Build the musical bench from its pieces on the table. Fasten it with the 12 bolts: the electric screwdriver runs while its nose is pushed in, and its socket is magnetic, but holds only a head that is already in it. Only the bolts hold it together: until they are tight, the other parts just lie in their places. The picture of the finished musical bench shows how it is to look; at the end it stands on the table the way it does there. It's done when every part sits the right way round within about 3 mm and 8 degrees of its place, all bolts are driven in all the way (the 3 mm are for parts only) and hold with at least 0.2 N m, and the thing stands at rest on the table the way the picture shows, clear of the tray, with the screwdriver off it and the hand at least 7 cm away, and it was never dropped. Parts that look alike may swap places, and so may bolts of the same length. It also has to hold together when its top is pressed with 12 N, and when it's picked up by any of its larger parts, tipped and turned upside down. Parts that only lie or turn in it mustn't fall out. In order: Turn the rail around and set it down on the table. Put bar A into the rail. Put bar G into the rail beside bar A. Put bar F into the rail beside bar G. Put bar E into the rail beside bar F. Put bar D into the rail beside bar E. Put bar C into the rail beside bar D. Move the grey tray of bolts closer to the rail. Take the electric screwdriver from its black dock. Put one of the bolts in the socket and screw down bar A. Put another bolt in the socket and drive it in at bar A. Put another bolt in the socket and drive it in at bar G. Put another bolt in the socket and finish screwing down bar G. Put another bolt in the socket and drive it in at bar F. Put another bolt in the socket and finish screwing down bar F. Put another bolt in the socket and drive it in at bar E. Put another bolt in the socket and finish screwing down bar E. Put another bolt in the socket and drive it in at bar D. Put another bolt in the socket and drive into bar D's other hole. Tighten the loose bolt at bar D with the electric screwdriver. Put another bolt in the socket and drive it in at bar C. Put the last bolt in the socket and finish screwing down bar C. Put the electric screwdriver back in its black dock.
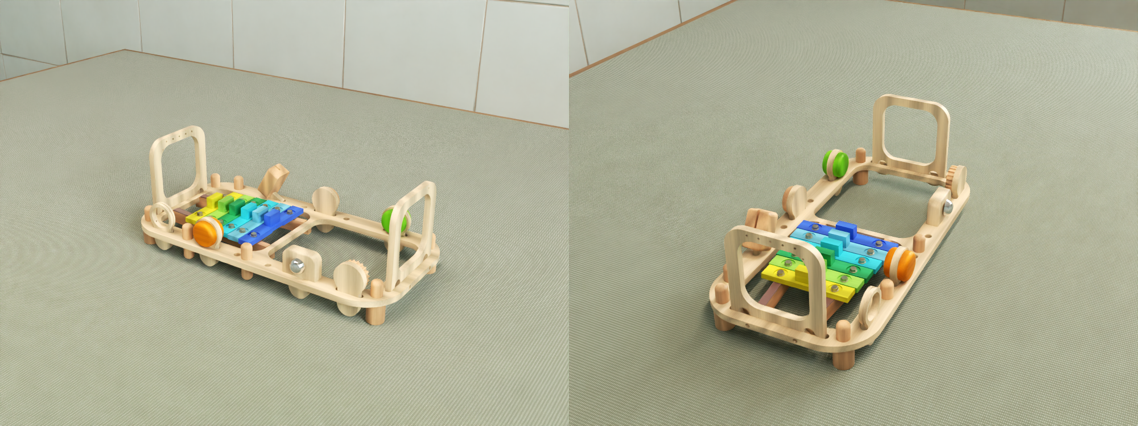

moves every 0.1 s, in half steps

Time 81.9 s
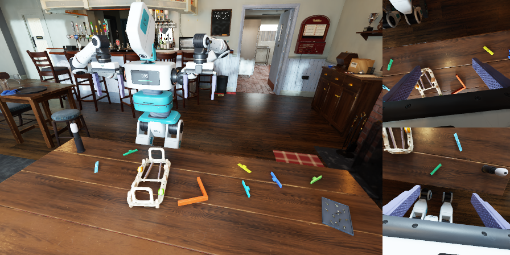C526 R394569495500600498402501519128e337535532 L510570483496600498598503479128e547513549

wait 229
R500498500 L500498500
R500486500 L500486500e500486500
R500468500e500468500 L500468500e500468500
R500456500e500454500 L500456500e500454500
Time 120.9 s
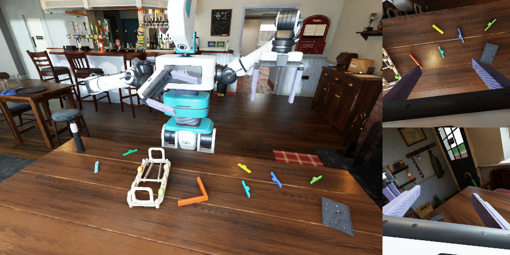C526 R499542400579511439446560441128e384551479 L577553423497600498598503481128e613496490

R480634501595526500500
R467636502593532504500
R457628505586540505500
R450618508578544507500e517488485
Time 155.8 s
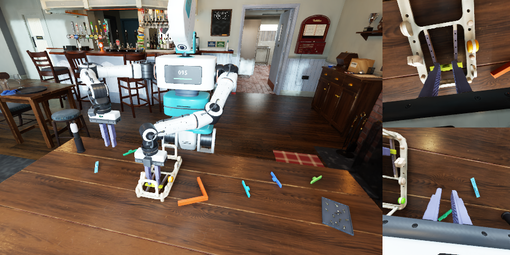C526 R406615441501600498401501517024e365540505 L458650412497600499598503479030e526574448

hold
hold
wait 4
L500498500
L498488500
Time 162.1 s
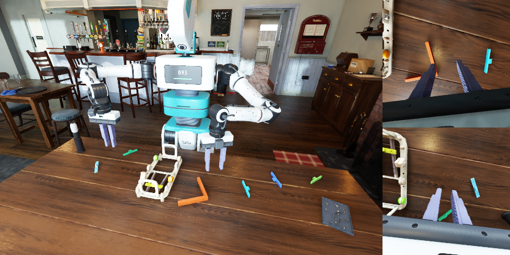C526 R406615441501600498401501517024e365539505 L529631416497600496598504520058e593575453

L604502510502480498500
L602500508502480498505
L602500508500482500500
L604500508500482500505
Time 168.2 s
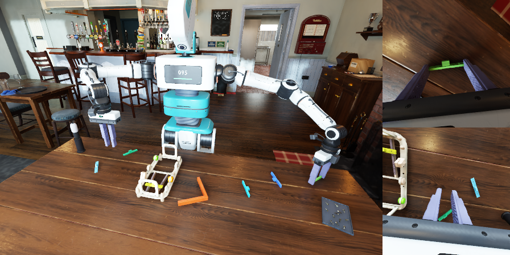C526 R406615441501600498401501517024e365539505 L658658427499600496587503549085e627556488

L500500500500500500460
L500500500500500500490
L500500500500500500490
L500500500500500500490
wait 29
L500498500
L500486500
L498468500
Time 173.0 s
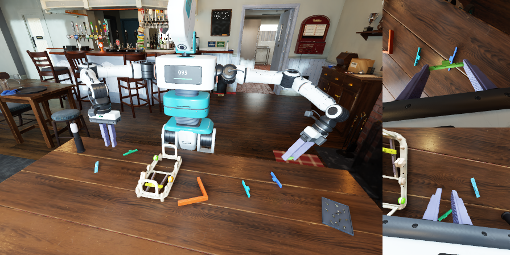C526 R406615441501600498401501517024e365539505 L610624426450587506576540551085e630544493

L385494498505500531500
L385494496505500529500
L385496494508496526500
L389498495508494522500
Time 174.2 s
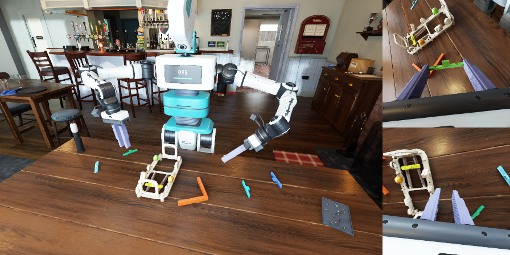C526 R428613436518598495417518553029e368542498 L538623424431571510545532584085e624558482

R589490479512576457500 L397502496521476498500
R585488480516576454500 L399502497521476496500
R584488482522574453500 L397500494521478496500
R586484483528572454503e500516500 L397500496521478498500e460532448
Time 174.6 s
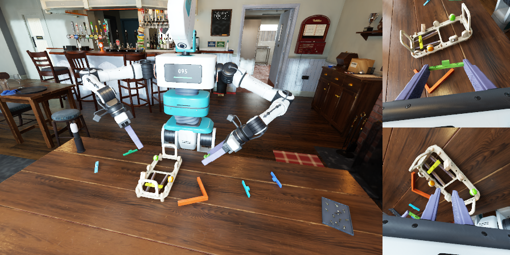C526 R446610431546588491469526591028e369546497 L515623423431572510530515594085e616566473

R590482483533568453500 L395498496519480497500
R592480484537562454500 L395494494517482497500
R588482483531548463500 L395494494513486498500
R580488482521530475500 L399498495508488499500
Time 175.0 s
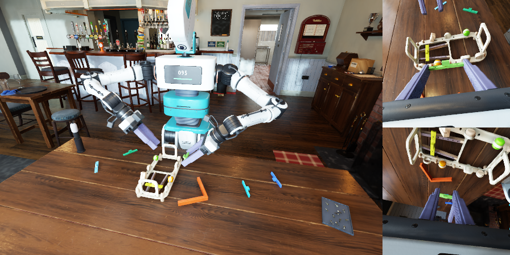C526 R465606428566574487514505599031e371550494 L492623422432572511519503598085e604572460

R566506485511514486500 L418500494
R548526490e523510472 L440500494
R538534492 L468500496500498500500
R532532491
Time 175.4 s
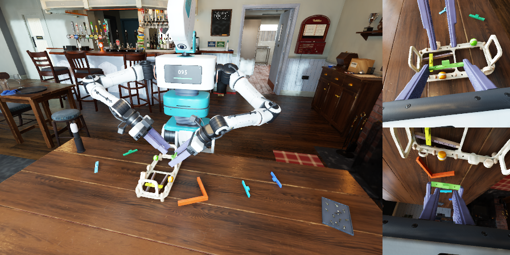C526 R476612425569572487518501598031e376552487 L481623422432572510516502599085e594575454

R519520497
R504506499
hold
hold
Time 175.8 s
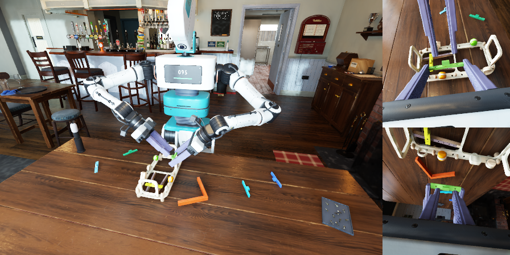C526 R478614425569571486518501598031e378554486 L481623422431572510516502599085e594575454

hold
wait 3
R504506499500500502500
R511514496
R513516494500500502500
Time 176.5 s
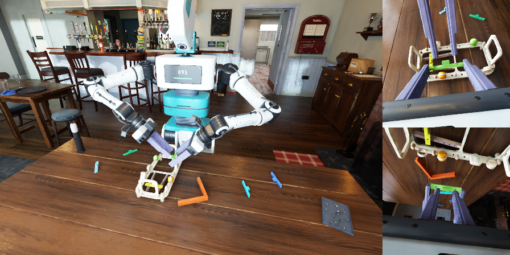C526 R479615424568572486518502598031e379554485 L481623422431572510516502599085e594575454

R513514496
R511512496
R511514498
R508510499
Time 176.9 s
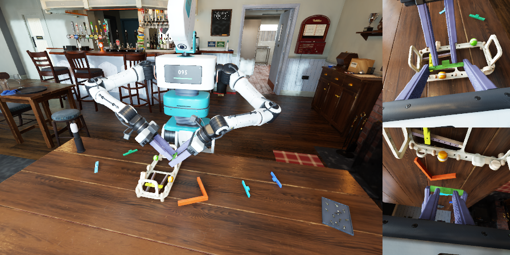C526 R481618423568572486518502598031e381556482 L481623422431572510516502599085e594575454

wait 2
R500500500
hold
R500500498500500500469
hold
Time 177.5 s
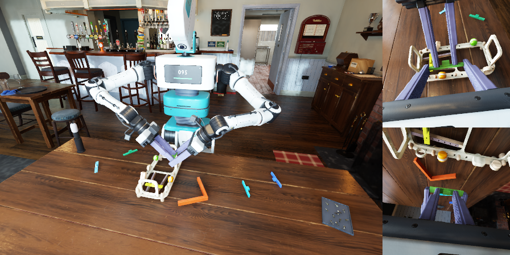C526 R482619423568572486518502598031e381556482 L481623422431572510516502599085e594575454

R500500500
hold
hold
hold
hold
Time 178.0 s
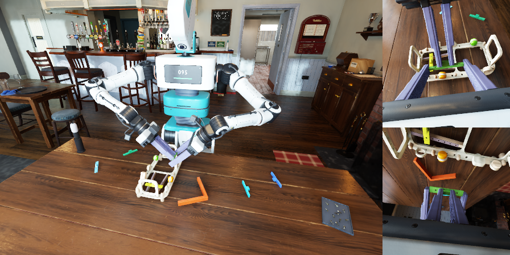C526 R482619423568572486518502598017e381556482 L481623422431572509516502599085e594575454

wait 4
L500500502500502500519
hold
hold
hold
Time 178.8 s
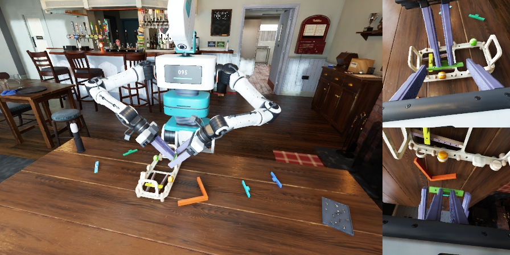C526 R482618423568572486518502598017e381556482 L481623422431572510517502599104e594575454

hold
L500500498
hold
hold
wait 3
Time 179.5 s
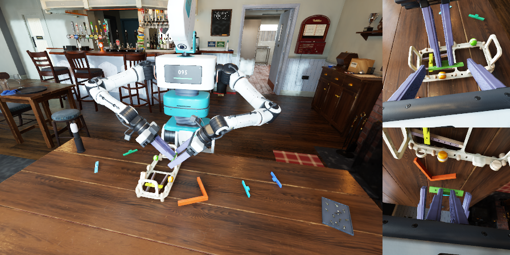C526 R482619423568572486518502598017e381556482 L481623422431572510517502599104e594575454

hold
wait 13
R496498501 L508492499
R487494502 L523476496
R481500495496496501500 L536466492
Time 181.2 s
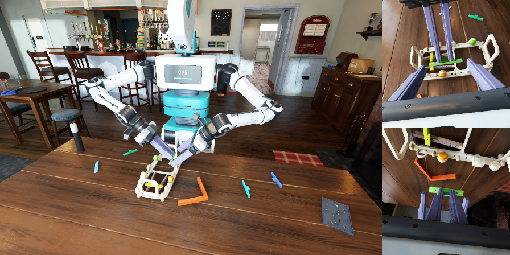C526 R480618423568572486518503598017e380556483 L485620421431572510517503599104e595574455

R474522485489490502500 L542468493
R477532482475474504500 L554484491501500496500
R482524485454452508500 L573510490498500486500
R488516490441440512500 L589528489495500471504
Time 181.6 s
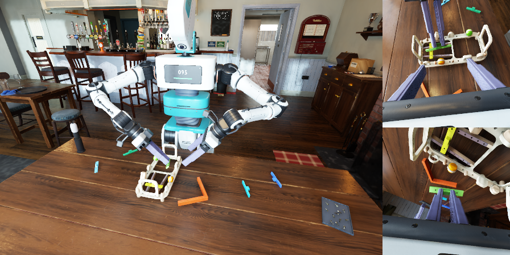C526 R475623420568572486490528595017e380561485 L499619419437578509517502599104e602569458

R489514492435436513500 L598538487491500450500
R489514492435434513500e501514504 L604542486489500435500
R487514492437434511500 L608540484488500429500
R487512494440432516500 L610536485489498435500
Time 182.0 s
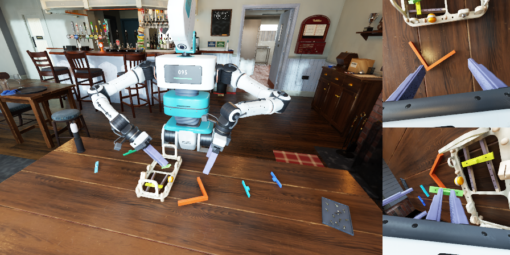C526 R473626418568571485446564555017e381565486 L523627415480598501518503598108e603563455

R485516495445432527500 L608532484491496446500e494480487
R481524493464446544500 L602532485494490462500
R473534493492468570500e557438427 L596532486497484483500
R465536492510486585500 L592534488499482496500
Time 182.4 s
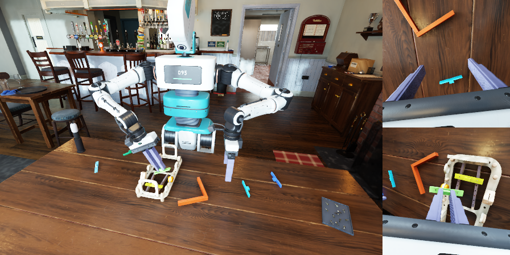C526 R469632417539592492410540518017e387559477 L547634412502600496509503600108e606560457

R461536491515498588500 L592534488500480500500
R465536492510502569500 L583540488500480500500
R477538492504502533500 L575550489500482500500
R487534494501500508500 L559552490500488500500
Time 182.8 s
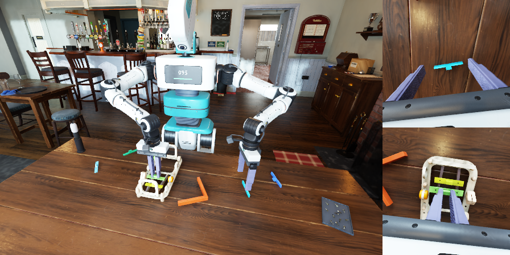C526 R463640416500600499402501520017e408553464 L565644409502600497495503600108e614560465

R494518497 L538542492
L521528498
L508512499
hold
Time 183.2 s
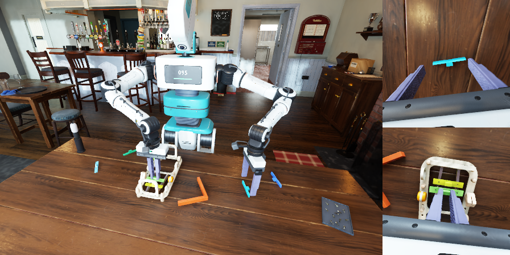C526 R463642415501600499402501519017e408554464 L569650409502600497494503600108e615561467

L500498500500498498500
hold
L500500500500500500500
hold
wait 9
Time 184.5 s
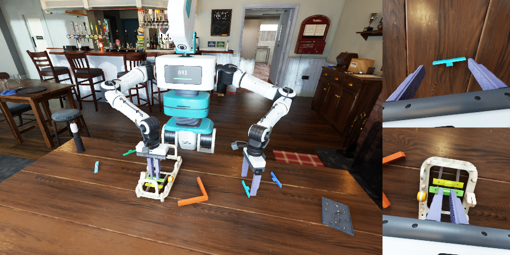C526 R463642415501600499402501519017e408554464 L569649409503600497493503600108e615561467

R500508500e502496498
R498518500
R498520500
R498520500
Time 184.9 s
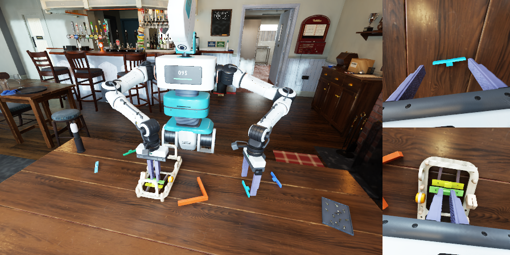C526 R462645415501600499402501519017e409555464 L569649409503600497493503600108e615561467

R500516500
R500510500
R500504498
R500502498
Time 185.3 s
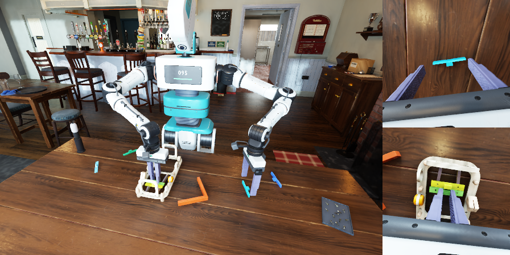C526 R462647415501600499402501519017e409556464 L569649409503600497493503600108e615561467

R500502498
R500504500
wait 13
R498504502
hold
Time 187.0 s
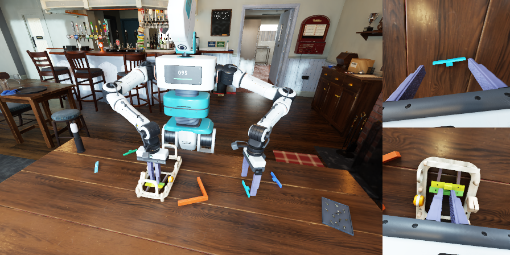C526 R462647415501600498402501519017e409557464 L569649409503600497493503600108e615561467

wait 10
R497504504
R497504504500502500500
hold
hold
hold
hold
hold
hold
R497504504
hold
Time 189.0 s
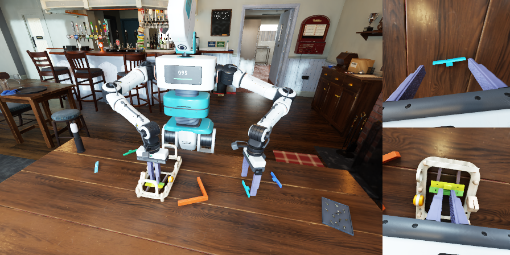C526 R462647415500600498402501520017e409557464 L569649409503600497493503600108e615561467

hold
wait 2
R498504502502500500515
R498504502502500500510
hold
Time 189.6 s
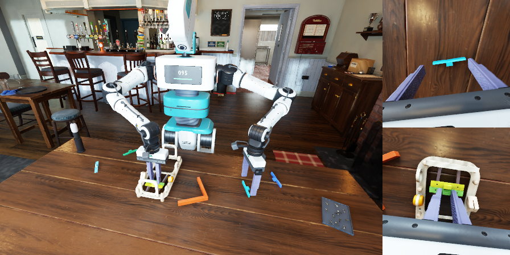C526 R462648415500600499402500520029e409557464 L569649409503600497493503600108e615561467

hold
hold
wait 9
R500498500
R500488500
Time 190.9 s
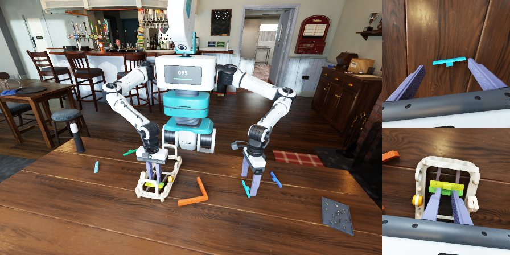C526 R462647416500600499402501520027e409557464 L569649409503600497493503600108e615561467

R500478500
R500472500
R500472500
R500484500
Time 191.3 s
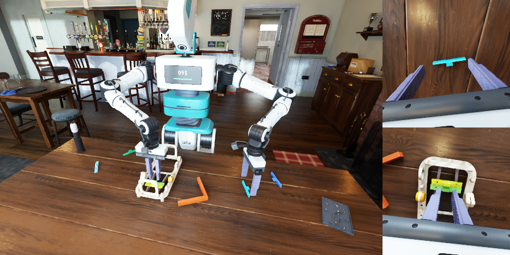C526 R462642415500600499402501520027e408554464 L569649409503600497493503600108e615561467

hold
R502500500
hold
hold
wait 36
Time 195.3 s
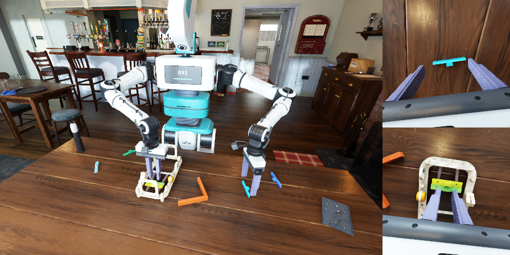C526 R462641415500600499402501520027e408554464 L569649409503600497493503600108e615561467

R498494502
R495476505
R490458512500498500500
R477446528500490500500e459464515
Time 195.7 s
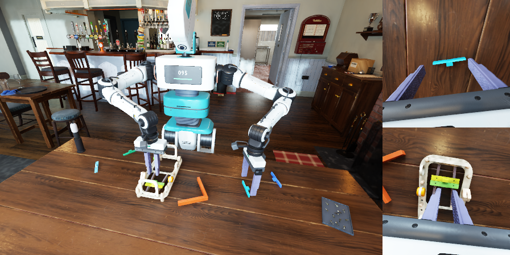C526 R460635418500600498402501518027e405551465 L569649409503600497493503600108e615561467

R462448546500480498504
R450470564502468500500
R445490574502458500500
R442496577502452500500
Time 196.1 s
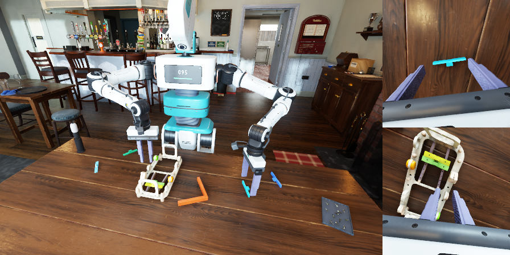C526 R449629432501600498400501491031e390546473 L569649409503600497494503600108e614561467

R442498579502448500500e433486555
R442500579502448500500
R441500581502450500500
R442500579502452500500
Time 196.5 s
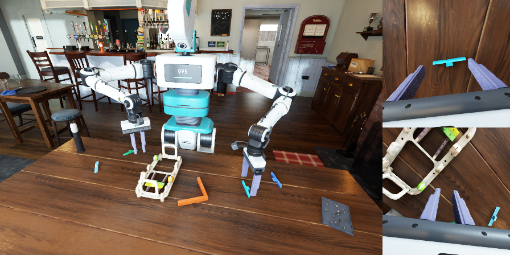C526 R436628451502600499411501454031e375543487 L569649409503600497494503600108e614560467

R444500578502458500500
R445500580502468500500
R445500580502480500500
R444502578
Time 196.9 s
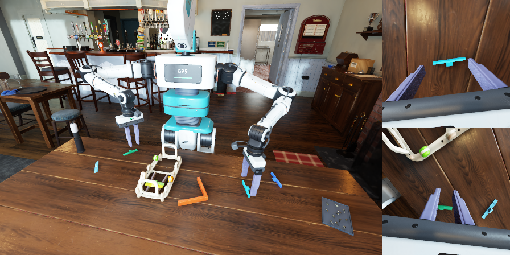C526 R424628469502600499423501436031e364543507 L569649409503600497493503600108e614560467

R443506573
R445520574
R452538567500500500504
R463558550
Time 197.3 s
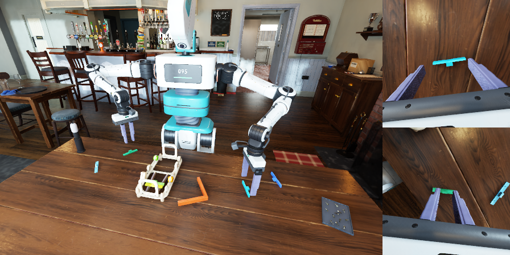C526 R413635484503600499423501436033e359544530 L569649409503600497493503600108e614560467

R474568534
R484558522
R490538512
R495518505
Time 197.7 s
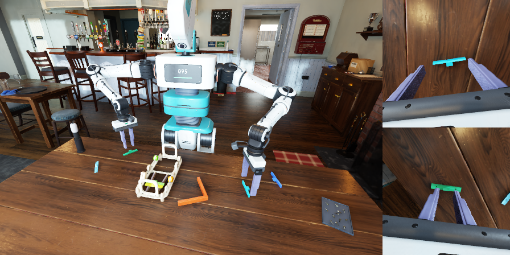C526 R409646488502600500423502436035e359546534 L569649409503600497493503600108e614560467

hold
R500498498500500500503
hold
R500500500
